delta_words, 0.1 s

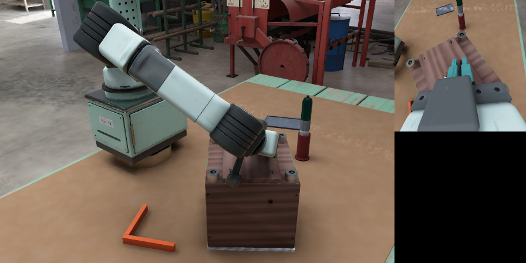R 137 417 736, 36 58 73, 90 -1 -44, 11. Camera 634, -2 45 89, 100 4 0

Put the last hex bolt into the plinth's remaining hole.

R right 0 tipaway 0 close 11
